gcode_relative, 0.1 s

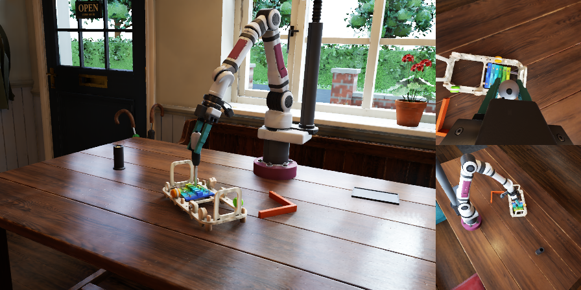R 383 -137 164, 38 -19 -91, -47 -88 -1, 35. Camera 1375 488 471, -85 -46 -24, -49 87 3

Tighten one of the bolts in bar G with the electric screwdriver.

G91 G1 X0.4 Y-0.2 Z0.5 A0.0 B0.0 C0.0 S24.7
